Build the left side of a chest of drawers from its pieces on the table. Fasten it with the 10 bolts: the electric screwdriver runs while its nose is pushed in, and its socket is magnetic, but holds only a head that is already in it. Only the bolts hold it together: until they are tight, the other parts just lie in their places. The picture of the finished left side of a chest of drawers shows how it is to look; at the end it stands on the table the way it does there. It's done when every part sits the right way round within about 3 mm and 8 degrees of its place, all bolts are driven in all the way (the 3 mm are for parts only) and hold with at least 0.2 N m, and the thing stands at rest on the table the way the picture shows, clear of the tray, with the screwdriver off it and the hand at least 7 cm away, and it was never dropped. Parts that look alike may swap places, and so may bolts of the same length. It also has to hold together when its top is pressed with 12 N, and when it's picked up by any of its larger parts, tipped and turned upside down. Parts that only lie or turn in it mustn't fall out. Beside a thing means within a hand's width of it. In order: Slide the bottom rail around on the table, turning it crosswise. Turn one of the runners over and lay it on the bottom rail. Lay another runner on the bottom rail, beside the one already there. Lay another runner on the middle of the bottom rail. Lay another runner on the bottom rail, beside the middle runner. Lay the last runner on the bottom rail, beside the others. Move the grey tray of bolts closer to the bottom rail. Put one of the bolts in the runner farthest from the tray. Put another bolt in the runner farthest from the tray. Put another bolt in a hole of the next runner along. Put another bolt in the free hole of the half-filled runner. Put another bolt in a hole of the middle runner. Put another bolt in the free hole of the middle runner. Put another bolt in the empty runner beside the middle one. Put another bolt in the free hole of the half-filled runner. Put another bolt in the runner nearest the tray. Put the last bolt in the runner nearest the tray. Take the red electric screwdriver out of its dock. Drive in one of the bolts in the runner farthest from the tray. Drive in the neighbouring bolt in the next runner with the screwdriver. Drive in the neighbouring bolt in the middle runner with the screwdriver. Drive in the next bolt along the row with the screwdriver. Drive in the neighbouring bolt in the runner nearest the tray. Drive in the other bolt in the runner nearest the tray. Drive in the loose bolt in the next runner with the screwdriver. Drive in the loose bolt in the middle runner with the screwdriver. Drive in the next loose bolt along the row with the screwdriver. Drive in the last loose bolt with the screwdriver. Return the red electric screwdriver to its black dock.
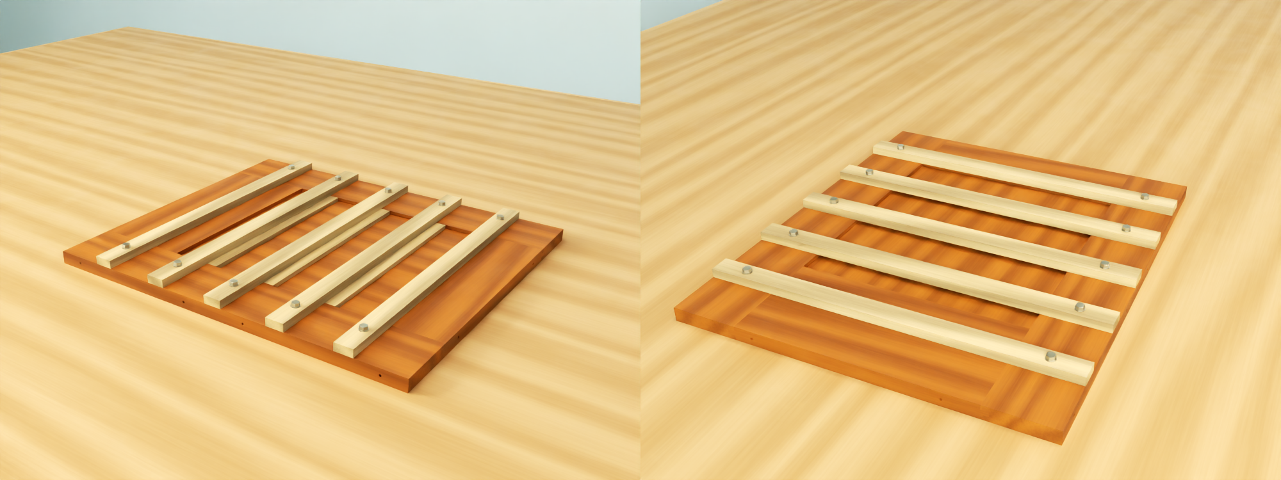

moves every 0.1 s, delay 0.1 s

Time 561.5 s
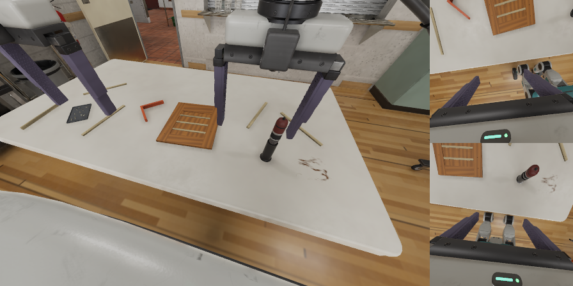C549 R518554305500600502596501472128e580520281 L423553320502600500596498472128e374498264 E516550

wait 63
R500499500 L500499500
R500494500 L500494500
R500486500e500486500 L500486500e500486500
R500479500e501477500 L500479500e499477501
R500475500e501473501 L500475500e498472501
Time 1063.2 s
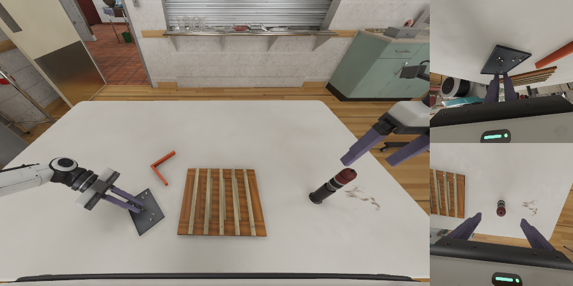C547 R601584307499600502600501499114e633541243 L428641295576562479529498596012e365553254 E500548

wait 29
L500501500
L500503500499499500500
L500505501
L501509501500499500500
L501511501501498500500
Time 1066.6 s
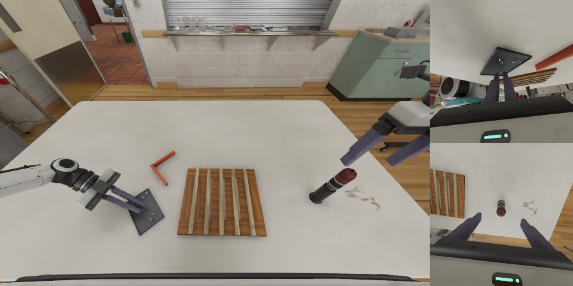C547 R601584307499600502600501499114e633541243 L428643295576562479528499596012e365554254 E500548

L501510501
L500508501500499500500
L500505500
L500503500
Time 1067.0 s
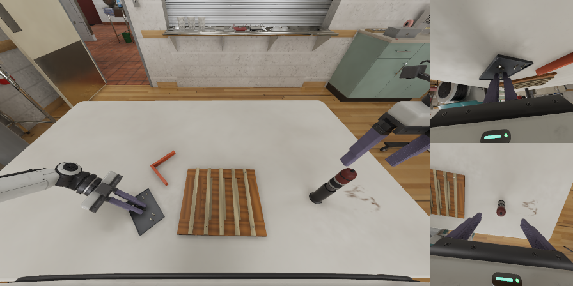C547 R601584307499600502600501499114e633541243 L429647295576562481526499597012e366556255 E500548

L500501500
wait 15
L500500500500500500488
hold
hold
hold
hold
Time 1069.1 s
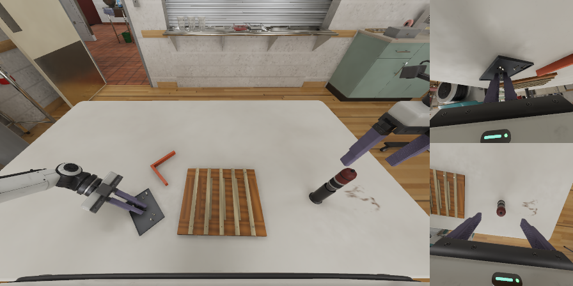C547 R601584307499600502600501499114e633541243 L429647295576562481526499597012e366556255 E500548

hold
hold
L500496500
L501492500500501500500
L504488499501503501500
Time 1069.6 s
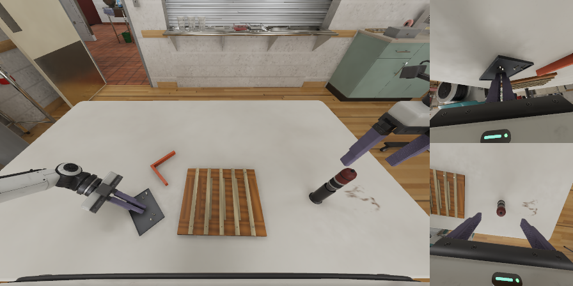C547 R601584307499600502600501499114e633541243 L429647295576562481526499597006e366556255 E500548

L508486498501507503500
L514488497502513506500
L519491495503518508500e507492519
L522493494505521509500
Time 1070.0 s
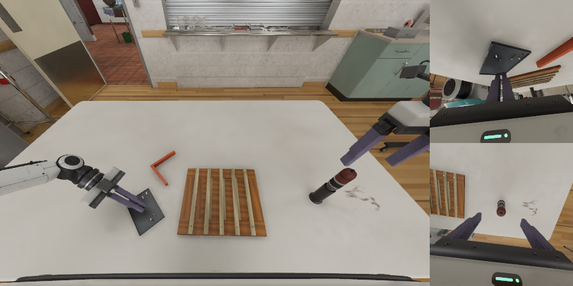C547 R601584307499600502600501499114e633541244 L433641295569567472540498592006e367552259 E500548

L523494494506522509500
L524495494506523509500
L524496494507523509500
L524496494508523508500
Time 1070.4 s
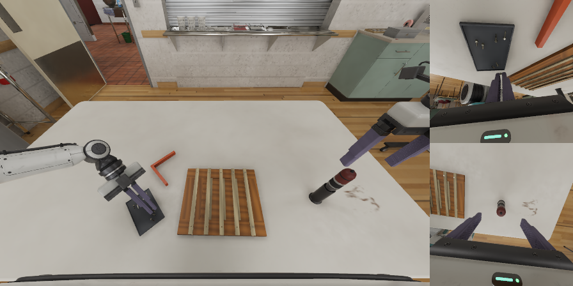C547 R601584307499600502600501499114e633541243 L442639292550577460565498576006e371551268 E500548

L523496494509522506500e521492528
Re500502500 L523495494509523505500
L524496494510524505500
L525497494511524505500
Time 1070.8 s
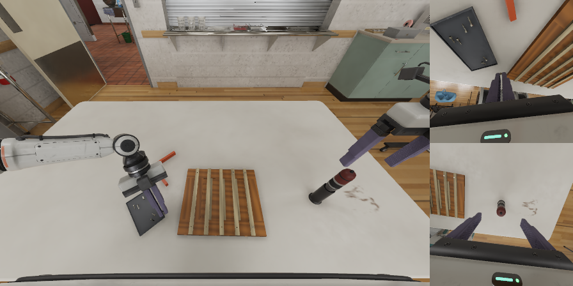C547 R601584307499600502600501499114e633541243 L453637290526587458587498549006e380548280 E500548

L524497495511523504500e530491526
L523498495511522502500
L522498496511522501500
L522499496511523500500
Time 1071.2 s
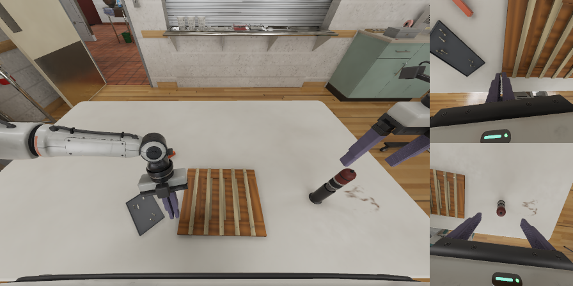C547 R601584307499600502600501499114e633541243 L465636287505595469599498511006e396545293 E500548

L524499496511523499500
L523500496511523498500
L522500496511522497500e526495512
Re500502500 L523500496511523496500
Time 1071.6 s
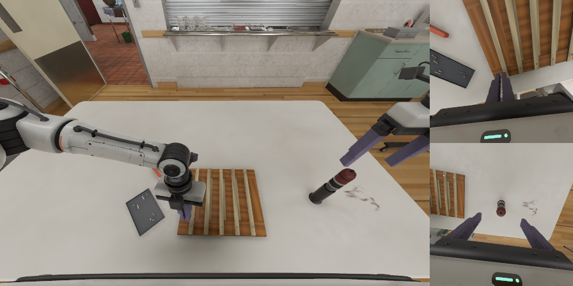C547 R601584307499600502600501499114e633541243 L473636286498598483598498479006e405544298 E500548

L523500496510524495500
L524501497510524494500
L524503497510523493500
L523502497509523493500
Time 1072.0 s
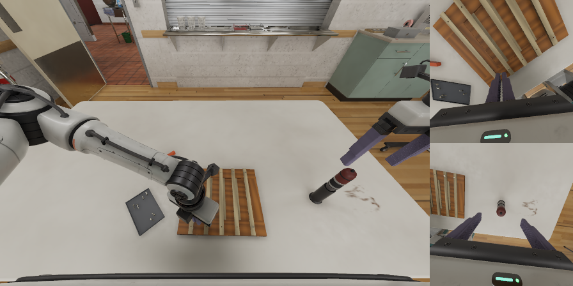C547 R601584307499600502600501499114e633541244 L484635284502600499584498446006e416542302 E500548

L522503497508522493500
L523503497507523491500
L524503498507523490500
L524504498506523490500
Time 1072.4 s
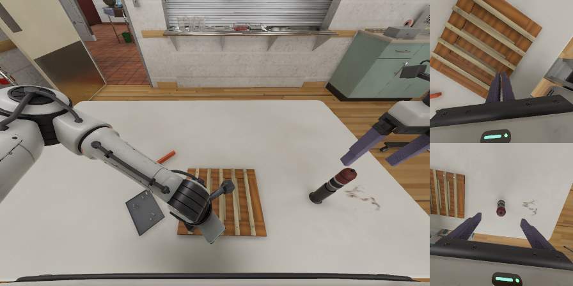C547 R601584307499600502600501499114e633541244 L495637283517598509556498417006e420544303 E500548

L524504498505522490500
L524504498504522489500
L524504498503523489500e497500499
L523504498502522489500
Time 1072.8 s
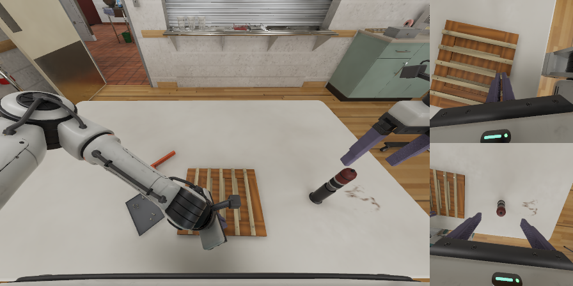C547 R601584307499600502600501499114e633541244 L504638282533594508529498404006e420546303 E500548

L520504499502519491500
L514503499501513493500
L509500500500508495500
L504500500500504498500
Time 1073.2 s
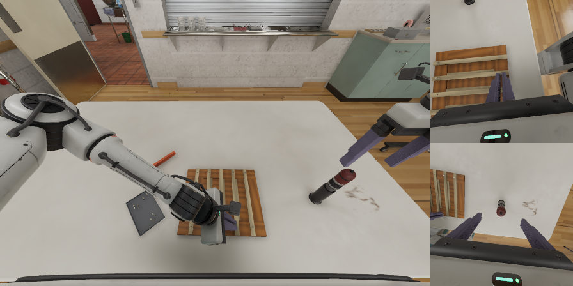C547 R601585307499600502600501499114e633541243 L513641282547588500501499400006e420546303 E500548

hold
hold
hold
hold
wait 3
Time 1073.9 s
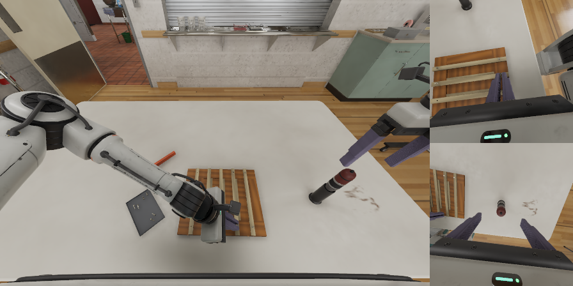C547 R601585307499600502600501499114e633541243 L514641282548588498497499400006e420546303 E500548

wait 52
L501501500
L501503500
L500505500
L500507500
L500507500
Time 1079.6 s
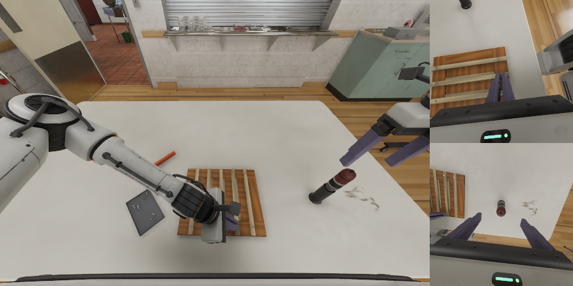C547 R601585307499600502600501499114e633541243 L514643282548588498497499400006e420547303 E500548

L500505500
L500503500
L500503500
hold
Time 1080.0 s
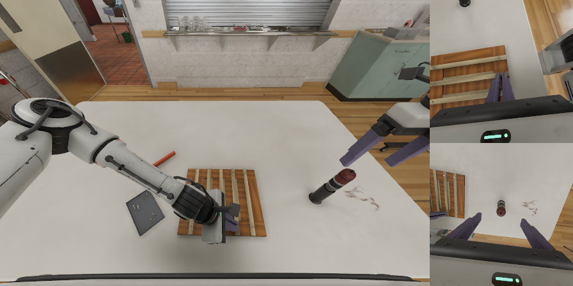C547 R601585307499600502600501499114e633541243 L514645282548588498497499400006e420549303 E500548

L500502500
L500502500
L500502500
L500502500
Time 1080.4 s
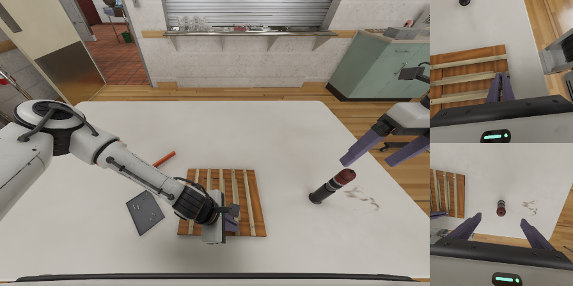C547 R601585307499600502600501499114e633541243 L514646282548588498497499400006e420549303 E500548

L500502500
hold
L500501500
hold
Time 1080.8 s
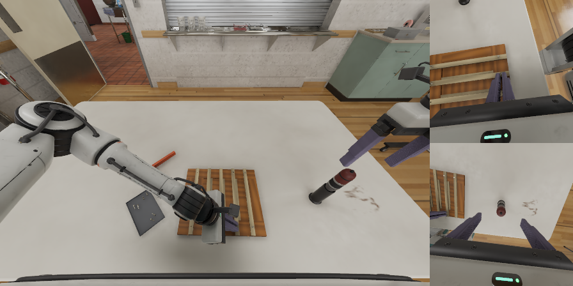C547 R601585307499600502600501499114e633541243 L514646282548588498497499400006e421550303 E500548

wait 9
L500501500
L500502500500500500514
L500501500500500500506
hold
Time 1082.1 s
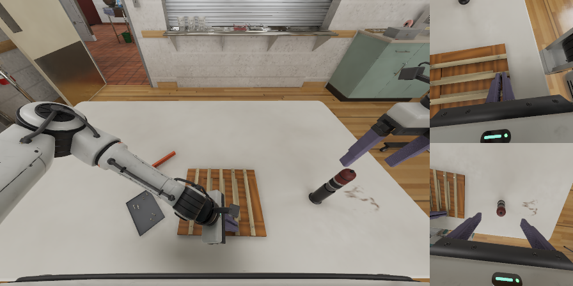C547 R601585307499600502600501499114e633541243 L514647282548588498497499400006e421551302 E500548

hold
hold
L500497500
L500494500
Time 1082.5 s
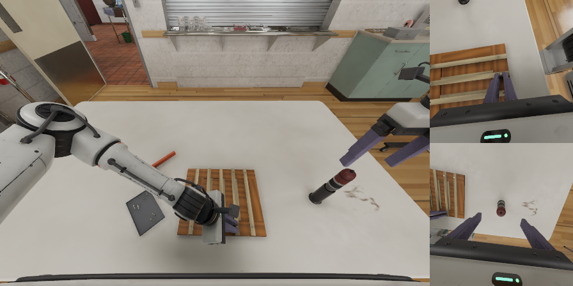C547 R601585307499600502600501499114e633541243 L514647282548588498497499400012e421550302 E500548

L496489502500502502500
L489486504500503505503
L477486507501506510500
L465488510502509515500e509454500
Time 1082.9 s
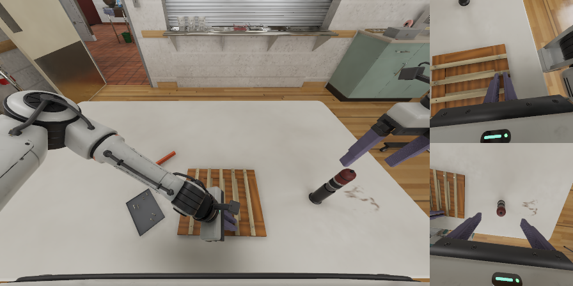C547 R601585307499600502600501499114e633541243 L512642283545589497495499400012e421544303 E500548

L459490513502511518500e506461498
Re500502501 L455493513502512520503
L454494513503512520495
L454496513505512520500
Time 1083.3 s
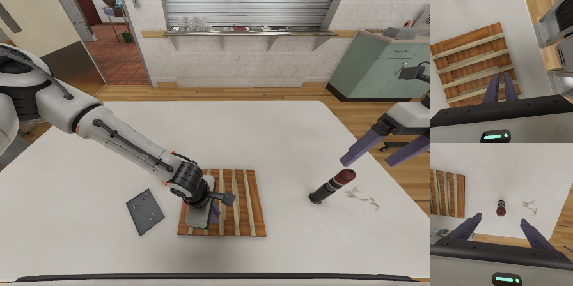C547 R601584307499600502600501499114e633541243 L496638288521598495480500402015e423526303 E500548

L452496514506512521500e504490499
L450497515507512522505
L452499515508512520500e503501501
L454501514509512519500e498511502
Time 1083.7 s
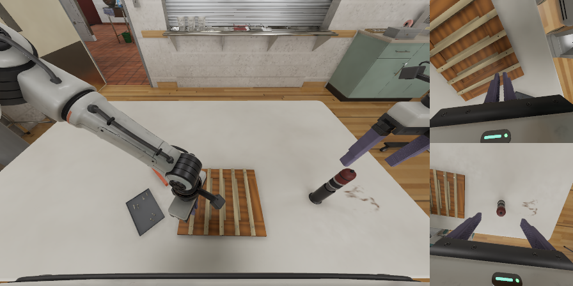C547 R601584307499600502600501499114e633541243 L475636294491600503463499407010e426520302 E500548

L455502513510512519500e497517503
L456503513510512518500e497520503
L456504514511512517500e494524503
L455505514512512517500e492528503
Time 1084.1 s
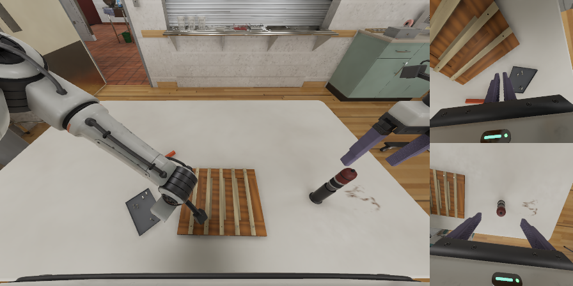C547 R601584307499600502600501499114e633541244 L456636300466592520447499415010e423525302 E500548

L457507513513511516500e489535501
Re500501500 L458508512513511515500e485540498
L460508511513511514500e482539495
Re500498499 L463507510512510513500e484534493
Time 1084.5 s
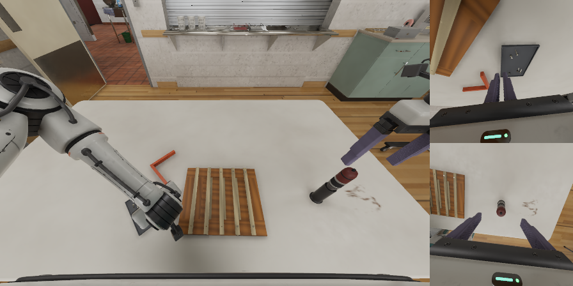C547 R601583307499600502600501499114e633541244 L437638305452576543433499426010e418539302 E500548

L473507506509507509500e488526494
L484504504506504505500
hold
L498500500501501501500e498503499
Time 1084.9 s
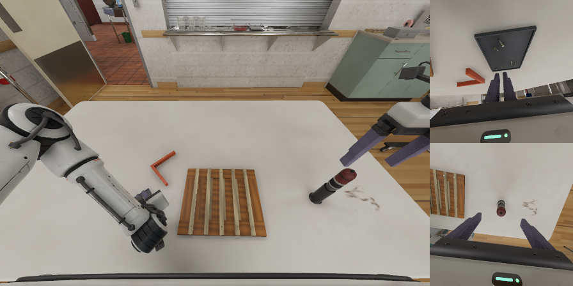C547 R601584307499600502600501499114e633542244 L425642308448563558425499433010e412550300 E500548

hold
L500501500
hold
hold
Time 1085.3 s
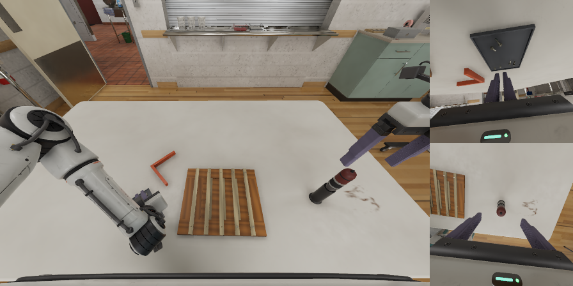C547 R601584307499600502600501499114e633542244 L425642308448562559425499434010e412551300 E500548

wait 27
L500500500500500500505
L500502500
L500504500
L499508500500500500497
L499511500e497510497
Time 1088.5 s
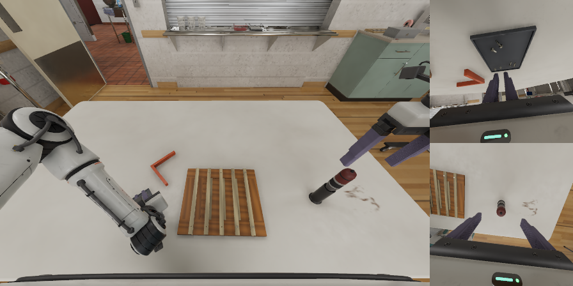C547 R601584307499600502600501499114e633542244 L425643308448561559425499434015e412552300 E500548

L499510500
L499508501
L500506500e497506498
L500503500
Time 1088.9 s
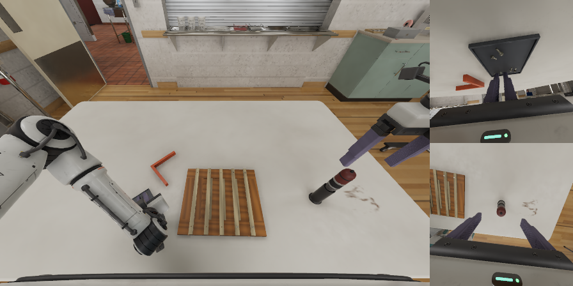C547 R601585307499600502600501499114e633542244 L424648309448561559425499434012e412556299 E500548

Le495504498
Re500498500
hold
hold
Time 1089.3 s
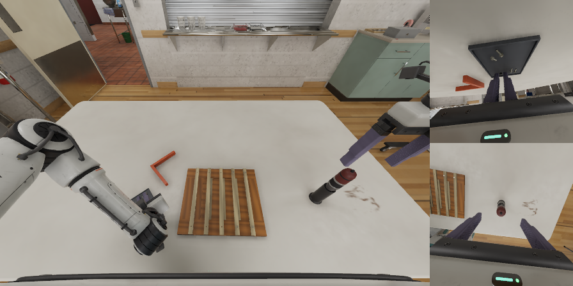C547 R601585307499600502600501499114e633542244 L424648309448561559425499434012e410557298 E500548

hold
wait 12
L500501500500500500488
hold
hold
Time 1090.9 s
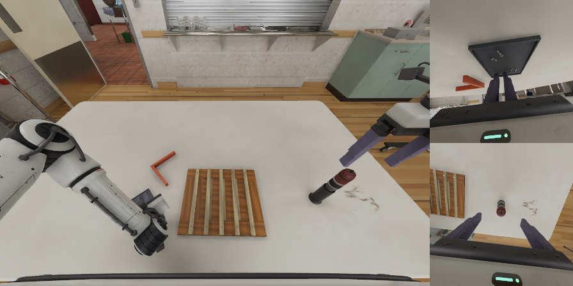C547 R601585307499600502600501499114e633542244 L424648309448561559425499434012e410558298 E500548

hold
hold
hold
L500499500
L500496500e493500498
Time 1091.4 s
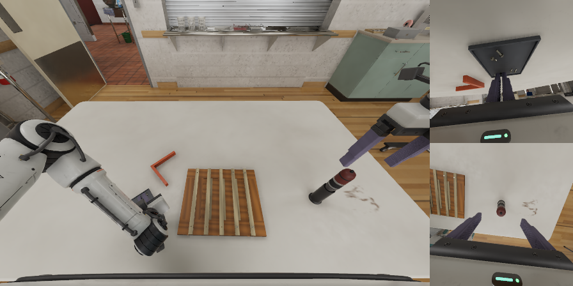C547 R601585307499600502600501499114e633542244 L424648309448561559425499434006e410558298 E500548

L501491501499499499500e488498496
L506486502497498498500e486493496
L514484506495496495500
L524486511491492491500
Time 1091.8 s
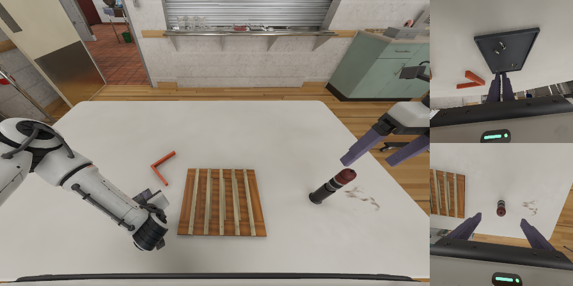C547 R601584307499600502600501499114e633542244 L426643309448565556426499432006e406556297 E500548

L534488514488489487500
L540490515486488485500
L543492515486488483500
L543494515487487481500
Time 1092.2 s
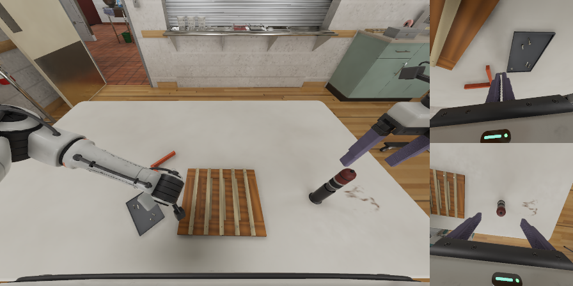C547 R601584307499600502600501499114e633542244 L441638315455583534438498421006e404548297 E500548

L542495515489487481500
L541497515490487481500
L542498514490487480500
L542500514491487479500
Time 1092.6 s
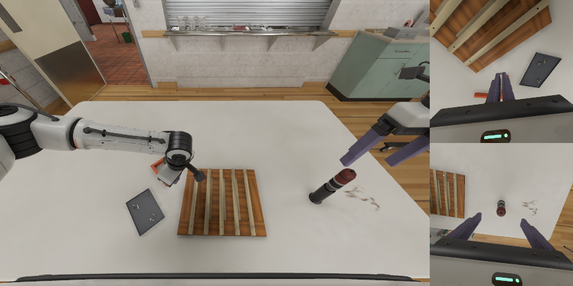C547 R601584307499600502600501499114e633542244 L462636323480598508457499410006e405548298 E500548

L542502515492488479500e502510500
Re500498500 L542504515494488479500
L543504514495487478500
L543506514496487478500
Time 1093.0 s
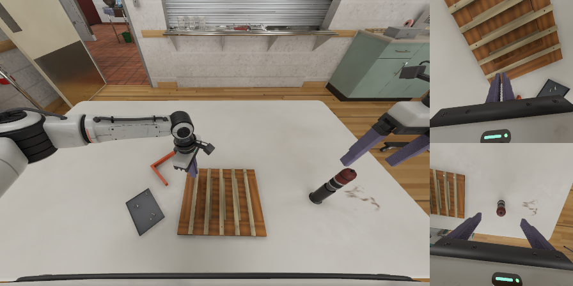C547 R601584307499600502600501499114e633542244 L478637329507600497473499404006e407552298 E500548

L542508513496487479500
L541508513497488479500
L536507511499489481500
L526505507500492487500
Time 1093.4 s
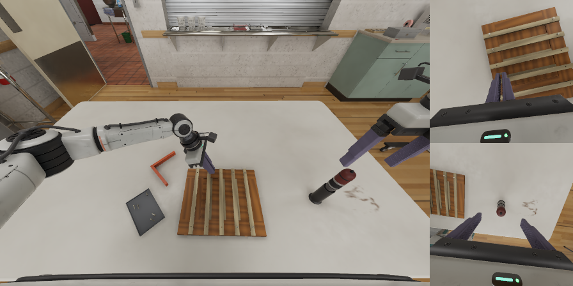C547 R601585307499600502600501499114e633542243 L497640335541591496493499400006e409564296 E500548

L516504504500495492500
L507502502
hold
hold
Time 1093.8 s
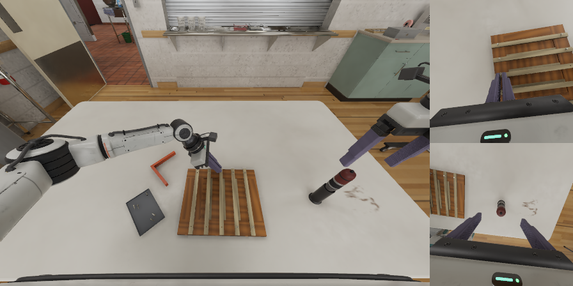C547 R601585307499600502600501499114e633542243 L502641336548588498497499400006e409567295 E500548

L500501500500500500500
L500501500
hold
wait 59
L500502500
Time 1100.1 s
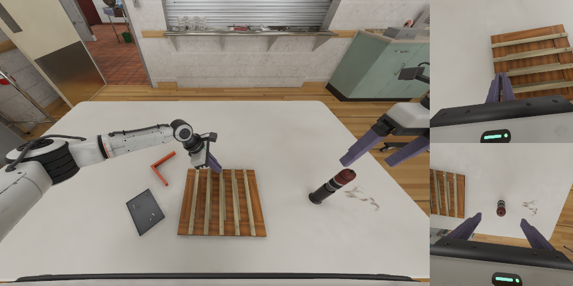C547 R601585307499600502600501499114e633542243 L502641336548588498497499400006e409567295 E500548

L500504500
L500506499
L500507499
L500506499
